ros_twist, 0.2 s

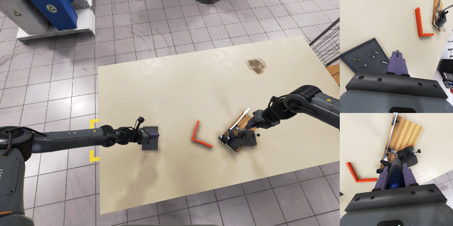R 427 -439 175, 0 -1 -100, -25 -97 1, 35. L 388 80 64, 15 -69 -71, -62 -63 47, 2. Base. Head 0 69. Camera 216 0 880, 36 0 -93, 0 -100 0

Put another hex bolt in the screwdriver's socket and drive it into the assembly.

right_twist: {linear: {x: 0.000, y: 0.001, z: -0.003}, angular: {x: 0.00, y: 0.00, z: 0.00}}
right_gripper: {position: 0.000}
left_twist: {linear: {x: 0.014, y: -0.033, z: 0.013}, angular: {x: -0.73, y: -0.99, z: -0.56}}
left_gripper: {position: 0.005}
cmd_vel: {linear: {x: 0.000, y: 0.000}, angular: {z: 0.00}}
head: {pan: 0.00, tilt: 0.00}
